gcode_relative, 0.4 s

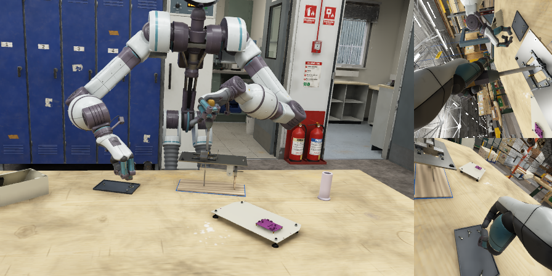R 668 -336 47, -6 11 -99, 85 52 0, 0, tips 24 46 133, 27 71 135, 9 55 93. L 679 -19 278, 92 1 -40, -6 99 -13, 0, tips 83 -119 97, 31 -43 92, 8 -42 74. Base. Camera 1966 -312 532, -95 20 -24, 19 98 6

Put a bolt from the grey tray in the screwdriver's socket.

T2 G91 G1 X-1.6 Y0.8 Z-1.1
